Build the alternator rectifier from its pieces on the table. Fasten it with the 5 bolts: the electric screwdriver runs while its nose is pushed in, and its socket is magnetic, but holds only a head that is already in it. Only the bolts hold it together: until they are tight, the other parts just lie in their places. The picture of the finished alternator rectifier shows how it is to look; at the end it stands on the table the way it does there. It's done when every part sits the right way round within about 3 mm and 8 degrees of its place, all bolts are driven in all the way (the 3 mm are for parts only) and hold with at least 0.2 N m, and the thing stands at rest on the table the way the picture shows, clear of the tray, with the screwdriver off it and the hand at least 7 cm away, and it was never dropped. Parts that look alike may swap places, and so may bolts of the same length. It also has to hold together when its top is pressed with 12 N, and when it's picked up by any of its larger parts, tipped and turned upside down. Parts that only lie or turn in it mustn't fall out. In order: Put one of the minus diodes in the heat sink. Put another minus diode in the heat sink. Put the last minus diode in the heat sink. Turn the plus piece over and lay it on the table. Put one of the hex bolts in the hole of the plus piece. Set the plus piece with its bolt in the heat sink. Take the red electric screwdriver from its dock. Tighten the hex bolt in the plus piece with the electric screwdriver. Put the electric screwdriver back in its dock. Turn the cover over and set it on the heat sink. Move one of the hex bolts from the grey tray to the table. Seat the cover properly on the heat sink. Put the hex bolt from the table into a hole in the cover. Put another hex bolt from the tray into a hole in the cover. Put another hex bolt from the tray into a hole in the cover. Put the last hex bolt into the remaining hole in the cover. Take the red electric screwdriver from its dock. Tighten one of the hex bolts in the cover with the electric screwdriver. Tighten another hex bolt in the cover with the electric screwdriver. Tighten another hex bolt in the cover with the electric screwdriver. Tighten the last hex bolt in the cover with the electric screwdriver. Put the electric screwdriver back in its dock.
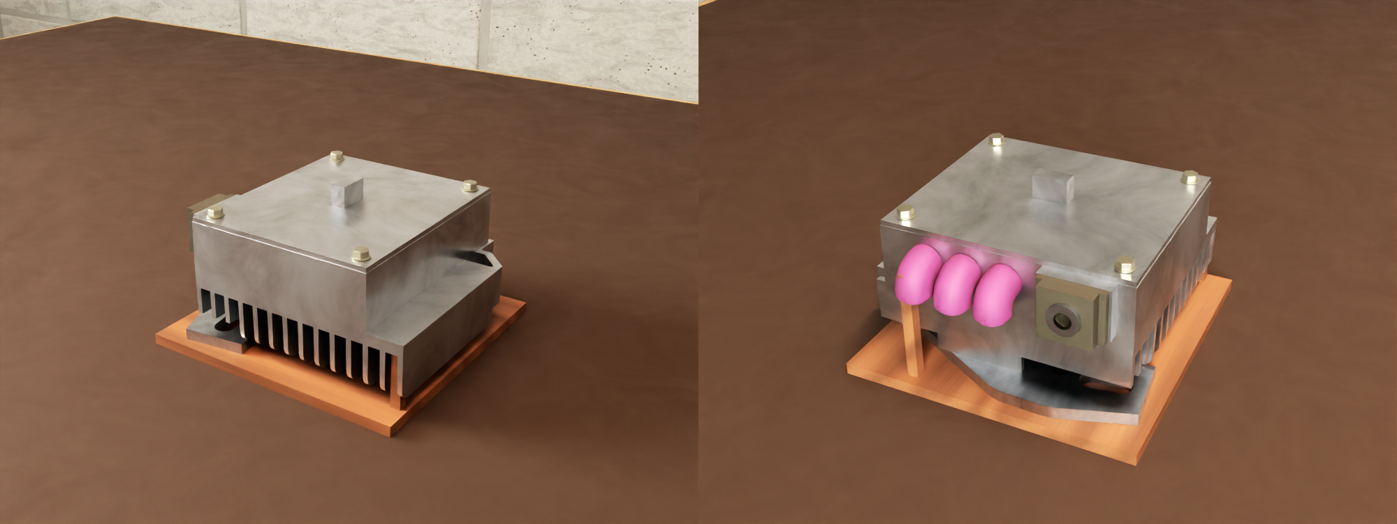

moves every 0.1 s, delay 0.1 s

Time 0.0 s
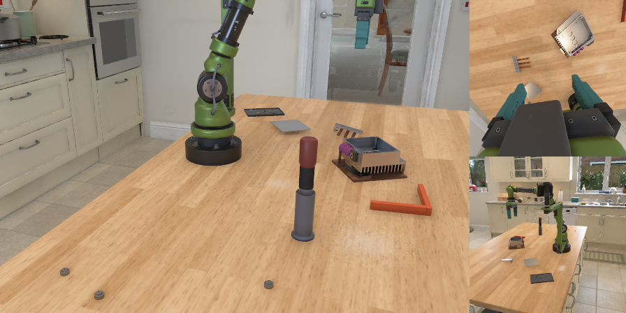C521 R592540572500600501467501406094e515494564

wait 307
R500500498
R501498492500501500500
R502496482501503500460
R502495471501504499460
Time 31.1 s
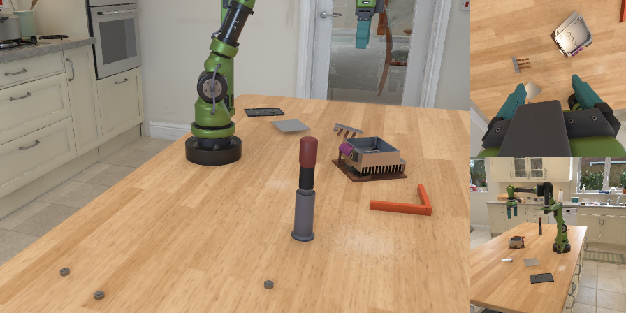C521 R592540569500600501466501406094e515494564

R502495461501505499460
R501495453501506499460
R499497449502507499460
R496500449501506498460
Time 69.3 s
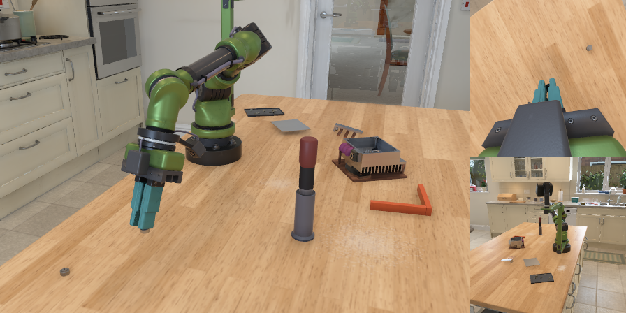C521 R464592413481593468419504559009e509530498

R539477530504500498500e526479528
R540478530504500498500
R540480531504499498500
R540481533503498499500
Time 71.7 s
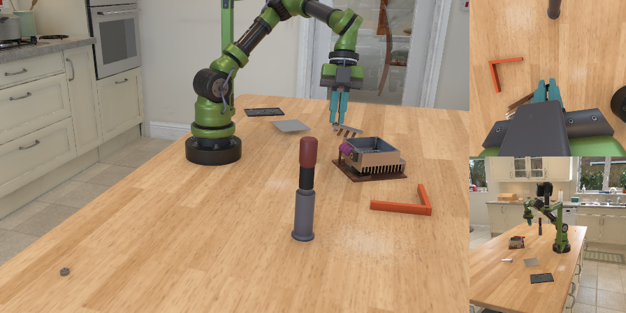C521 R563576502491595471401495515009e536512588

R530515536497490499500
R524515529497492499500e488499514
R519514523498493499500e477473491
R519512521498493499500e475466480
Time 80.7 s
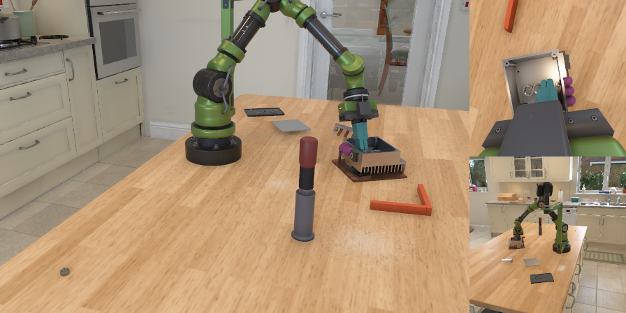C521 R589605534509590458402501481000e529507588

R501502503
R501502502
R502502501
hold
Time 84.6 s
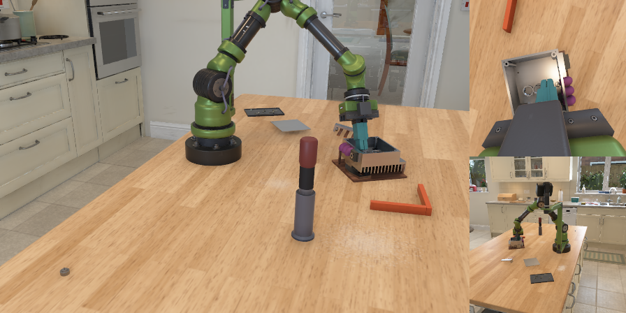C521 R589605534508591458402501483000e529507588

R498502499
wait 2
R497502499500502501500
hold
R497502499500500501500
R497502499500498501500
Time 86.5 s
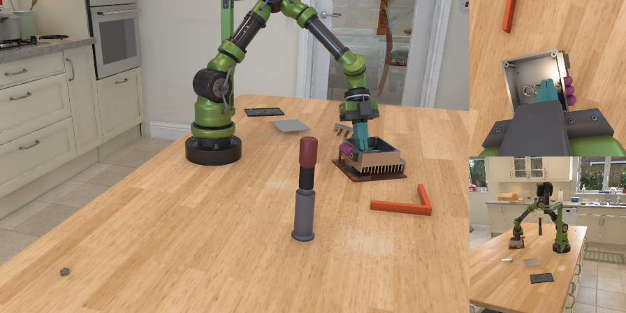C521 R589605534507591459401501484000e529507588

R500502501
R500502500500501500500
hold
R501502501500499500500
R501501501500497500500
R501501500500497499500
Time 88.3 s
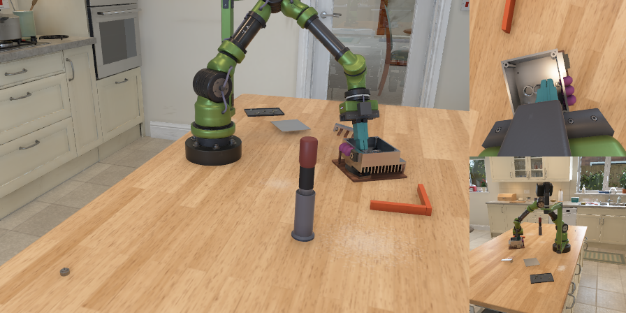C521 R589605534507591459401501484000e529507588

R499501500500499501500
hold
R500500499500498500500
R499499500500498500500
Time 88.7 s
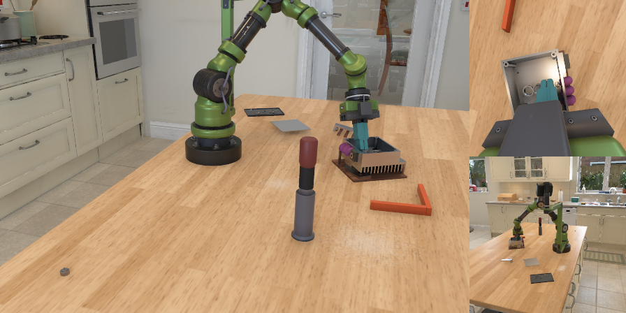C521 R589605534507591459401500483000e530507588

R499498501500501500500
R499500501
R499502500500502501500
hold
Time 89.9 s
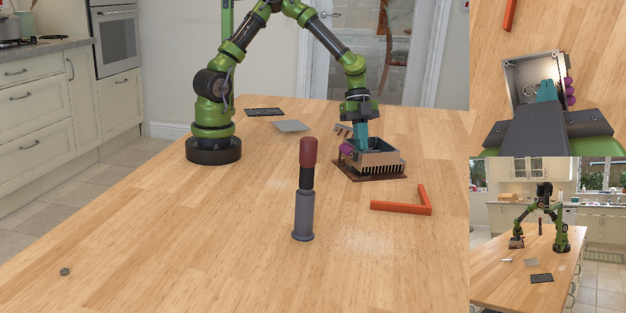C521 R589605534507591459402499482001e530507588

R500502500500501500500
hold
hold
R501502500500501500500
hold
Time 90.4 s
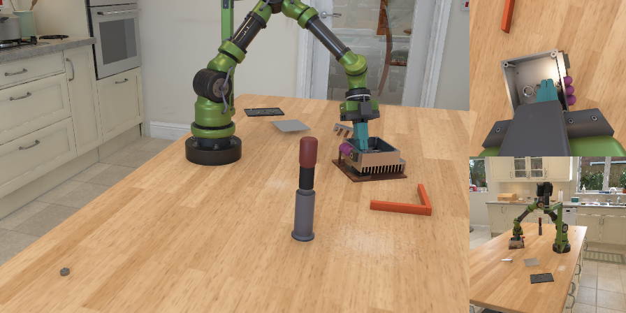C521 R589605534506591459401499484000e530508588

R501501499500499500500
R501501498500497500500
R501501498500497499500
R500501498500499499500
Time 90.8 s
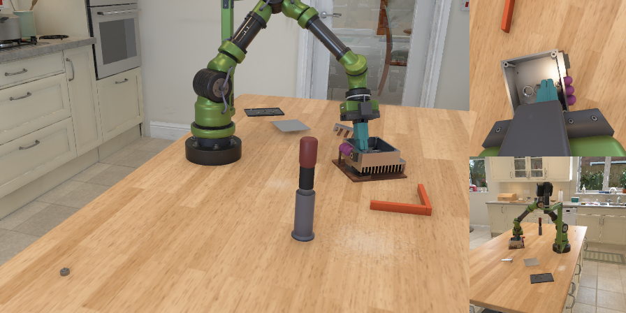C521 R589605534506591459401499483000e530508588

R500501497500502500500
R499501497500504500500
R498502497499501500500
R498502498499498500500
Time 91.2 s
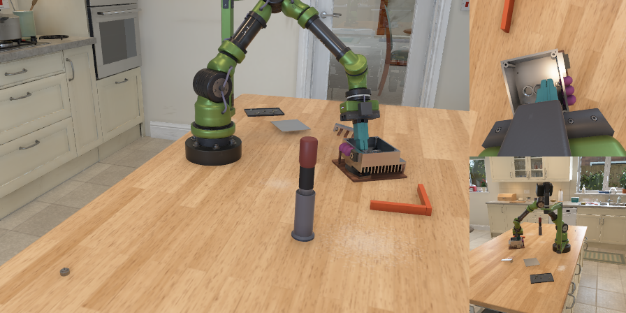C521 R589605534506591459401500485001e530507588

R498501498499497500500
hold
R497502498500502501500
R496502499500504501500
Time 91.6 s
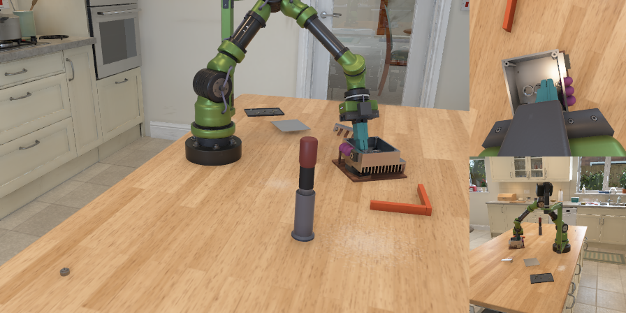C521 R589605534508591459402500482001e529507588

R497502500
R498502500500499501500
R499503501500498501500
hold
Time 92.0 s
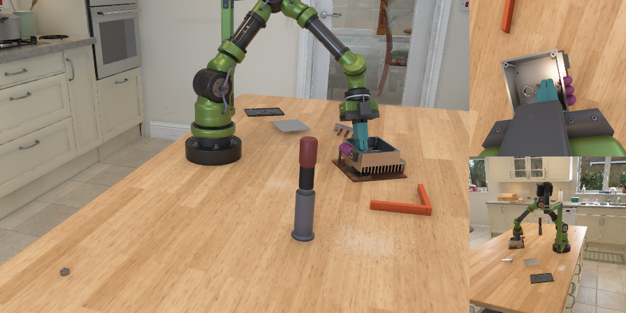C521 R589605534507591459401500484000e529507588

R500502501
hold
R501502500
hold
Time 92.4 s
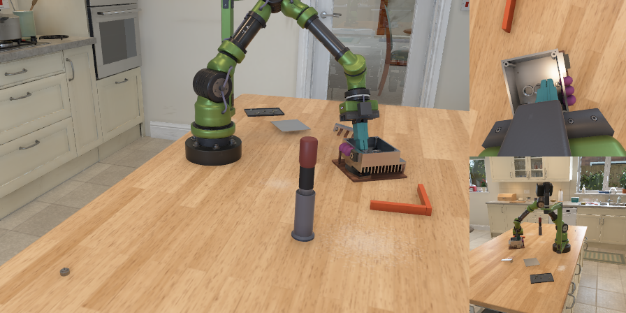C521 R589605534507591459401500483001e529507588

R501502501500498500500
R501502501500499500500
R502501500500502500500
R502501500500503500500
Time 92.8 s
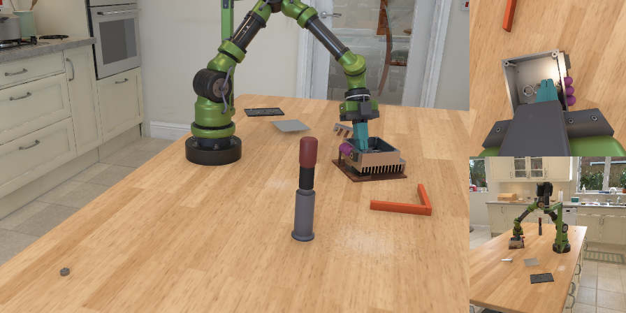C521 R589605534507591459402499482001e530507588

hold
R504501500500498499500
R505501499500496499500
R505501498
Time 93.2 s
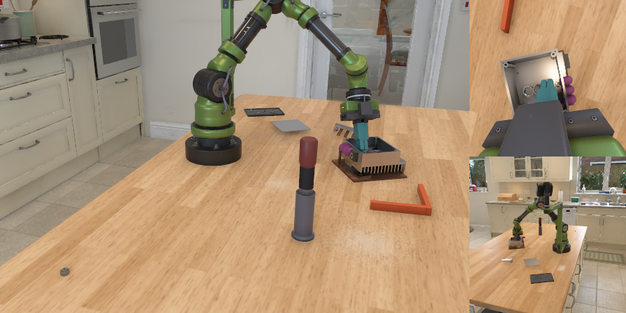C521 R589605534505591459401499485000e530508588

R504500498500499499500
R502499498
R501498499500501498500
R499498500
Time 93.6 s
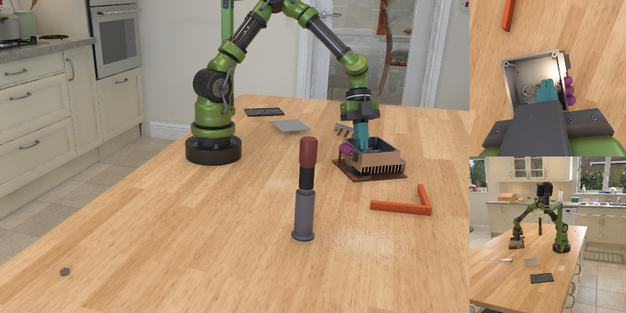C521 R589605534506591459402498482000e530507587

hold
hold
hold
hold
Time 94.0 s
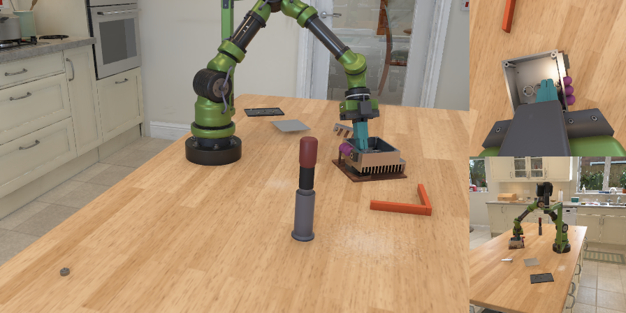C521 R589605534507591459401500483000e529507588

Re499493484
hold
hold
hold
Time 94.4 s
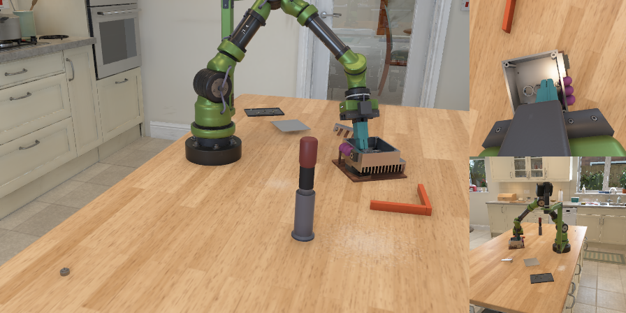C521 R589605534507591459401500483001e529505584

hold
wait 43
R500500500500500500513
R500500500500501500500
R499499500500502500500
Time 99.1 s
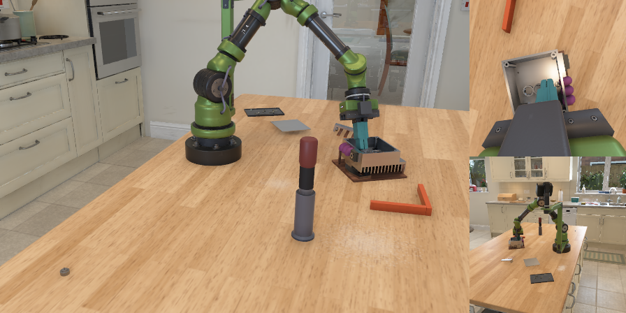C521 R589605534507591459401500483002e529505584

hold
hold
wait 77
R500499500
R500497500
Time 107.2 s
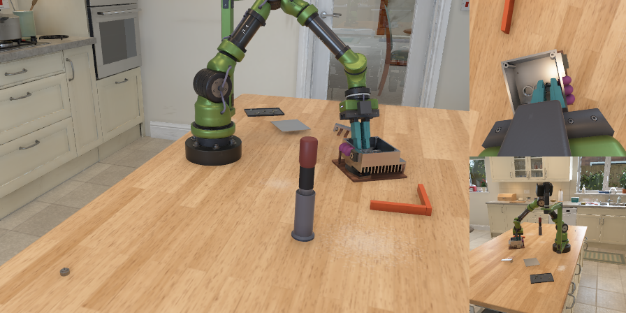C521 R588604534506591459401500485013e529505584

R500495500
R500492500
R500489500500499501500
R500487500500498502500
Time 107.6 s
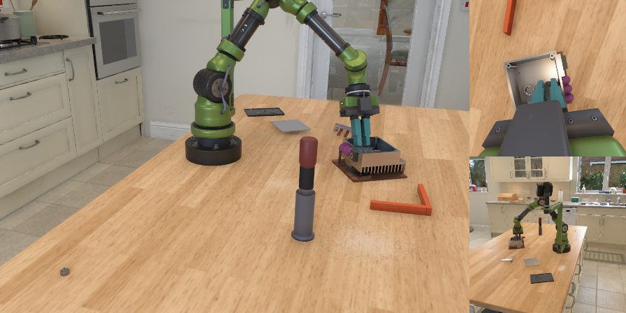C521 R588602534506591459401500485013e527504583

R500488500501495503495
R500490500502490506500
R500494500504486509495
R500497499505482510500
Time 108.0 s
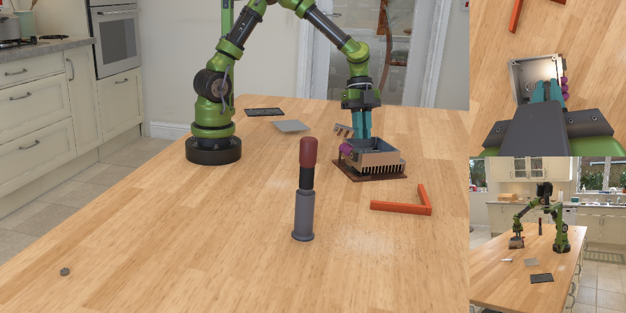C521 R588597534505592461403495477013e525502581

R500499499506479511497
R500499499507477511500
R500498499507475510500
R500497500508473509500
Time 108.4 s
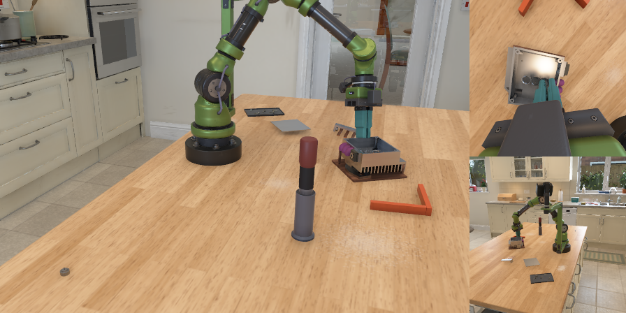C521 R588596534500595470416484448007e526501574

R500497500508472509500
R500497499508472508500
R500497499509472506500
R500498499509472504500
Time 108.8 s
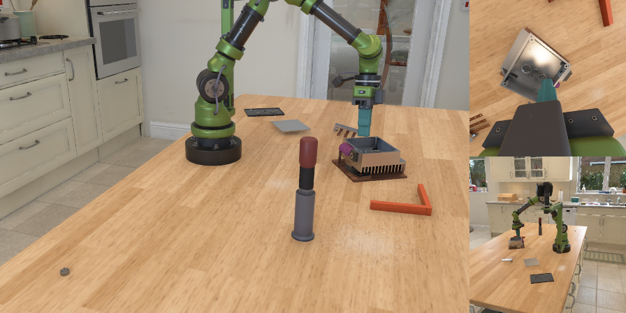C521 R588595533498598483451484414000e526500567

R500498499508472502500
R501498499508472501500
R501500499507474501500
R501504499505479500500
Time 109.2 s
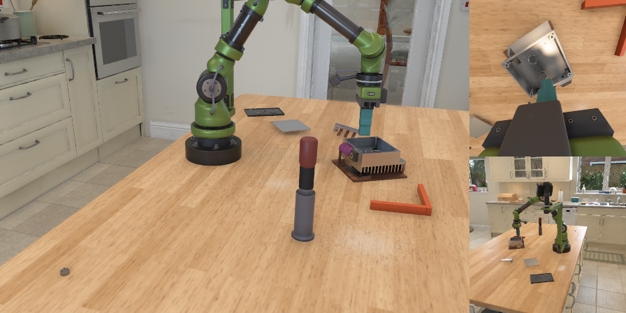C521 R589594533500600495491495401000e525499560

R501510499504485500500
R500514499502492500500
R500514500501497500500
R500510500
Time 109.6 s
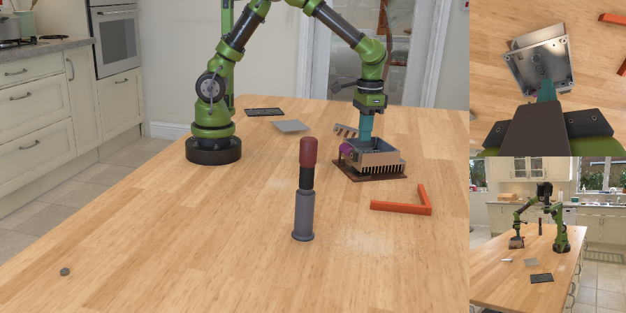C521 R589598533500600499510499400000e526500557

R500506500
hold
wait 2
R500500500
hold
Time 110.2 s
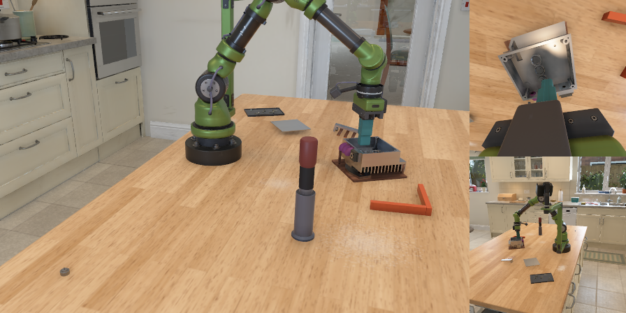C521 R589600533500600500510500400000e528501557

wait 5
R500502500
R500504500500499500500
R500507500
R500510500500499500500
R500510500
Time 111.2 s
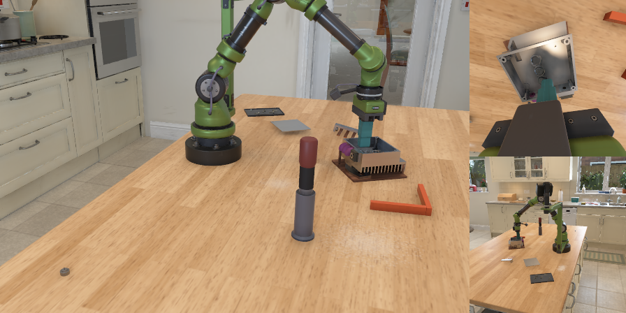C521 R589602533500600500511500401000e528502556

R499507500
R499505500
R500503500
R500503500
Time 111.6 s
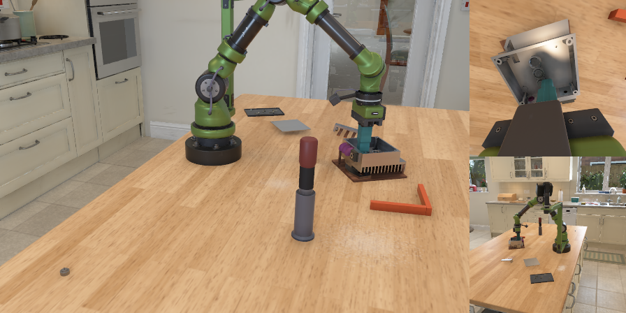C521 R589606533500600500511500401000e530503556

R500503500
R500503500
R500503500
hold
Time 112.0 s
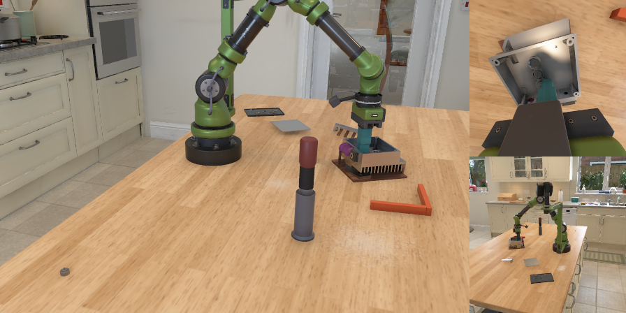C521 R589607532500600500511499401000e530503556

R500502500
hold
hold
R500500501
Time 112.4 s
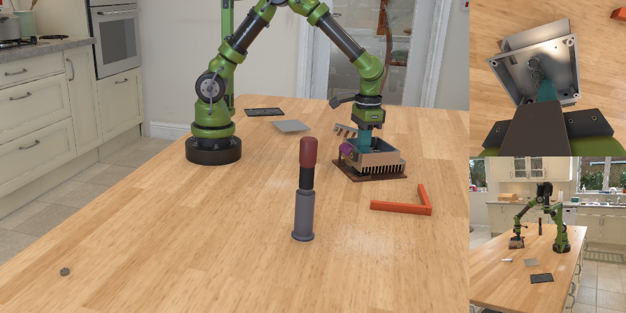C521 R589607532500600499511499401000e531503556

hold
hold
hold
hold
hold
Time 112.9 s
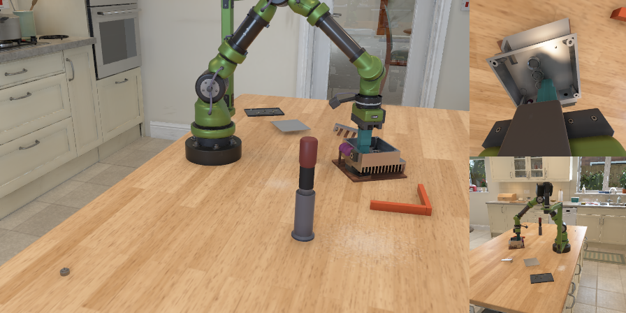C521 R589607532500600499511499401000e531503556

hold
hold
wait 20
R500499501
R500496501
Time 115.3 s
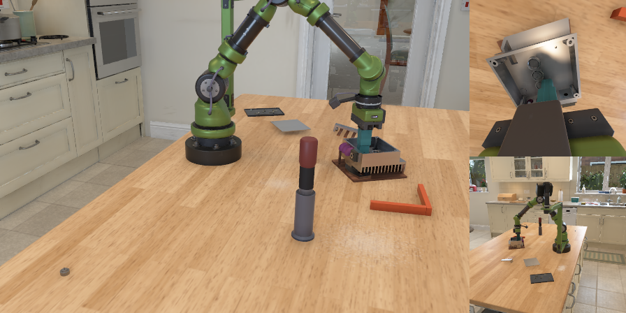C521 R589607532500600499511499401000e531503556

R500491500501500500500
R500483498501501500500
R498478492501505500513
R493477485501510501500
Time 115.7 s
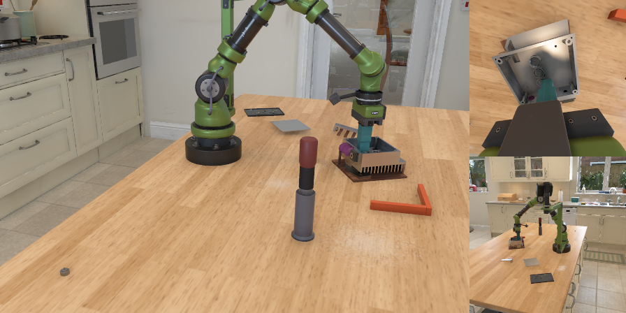C521 R589605533500600500511500401000e529502556

R487479477502515501500
R478484470502519501500
R471489467502522501500
R466492467502524501500
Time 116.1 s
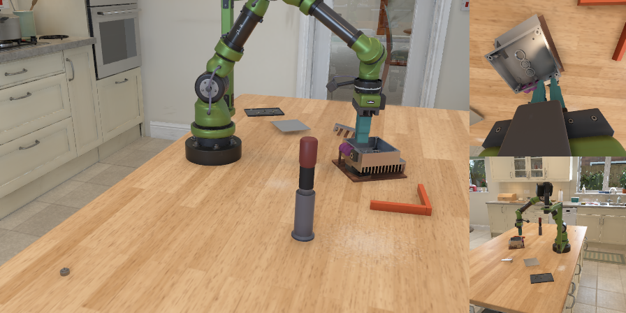C521 R583595523500600503490503401013e523499554

R464494467502524501500
R463495467502523500500
R462497467501522500500
R462498466500521500500
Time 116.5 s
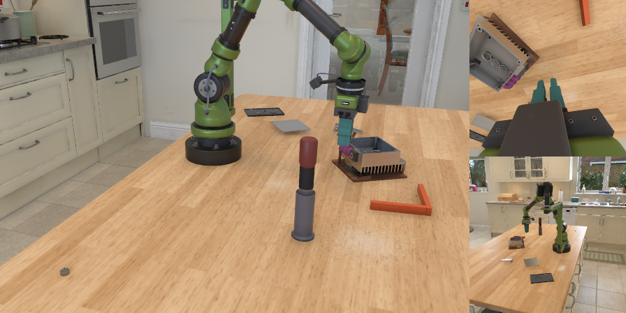C521 R568592509501600506456506411013e517496550

R461499466500521500500
R460500467499520500500
R460502468499519500500
R459501468498519500500
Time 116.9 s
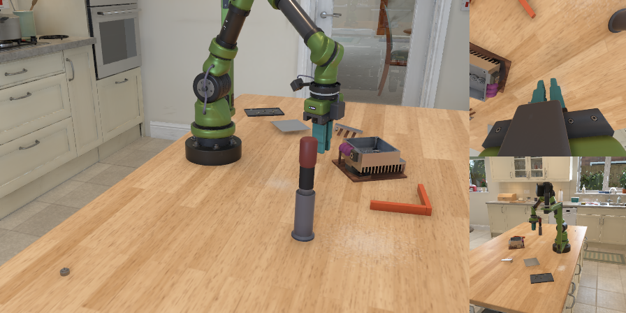C521 R550591495503600506430506429013e511494547

R458501468498519499500
R458502468498518499500e498501491
R457503469497518500500
R458502469497518500500
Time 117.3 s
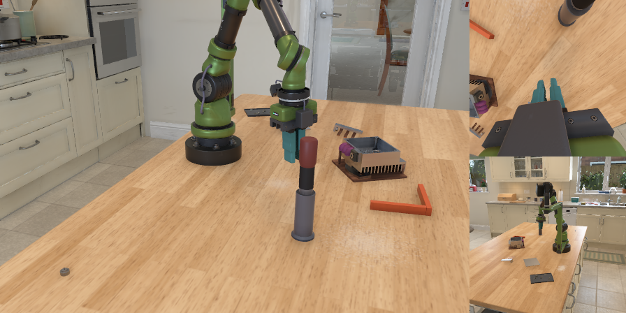C521 R532592481506600502413506451013e509494543

R457502470497518500500
R457501471496517500500
R457502472495516500500
R456503472495516500500
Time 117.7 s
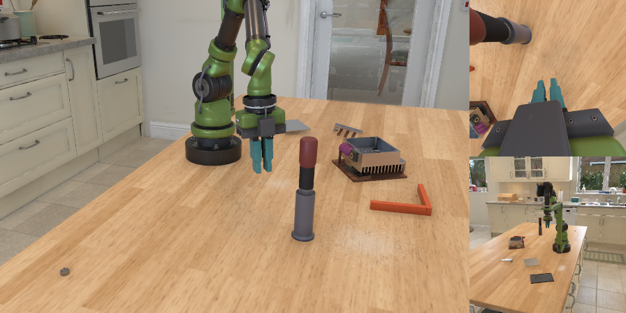C521 R513593468506600496403504476013e508496537

R456504471495516500500
R456504471495515500500
R456504472495515501500
R455504473494515501500
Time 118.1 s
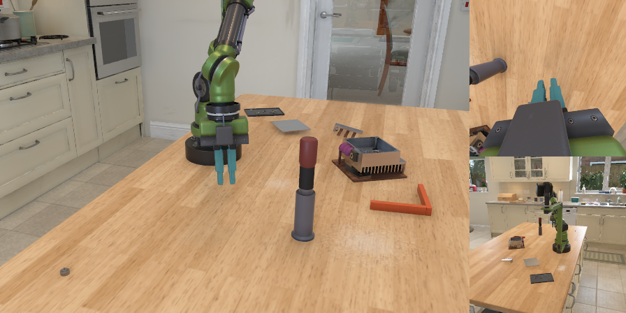C521 R494594456504599488400504499013e506499529

R455505473494514502500
R454506472494514502500
R454506471494514502500
R453506471493513502500
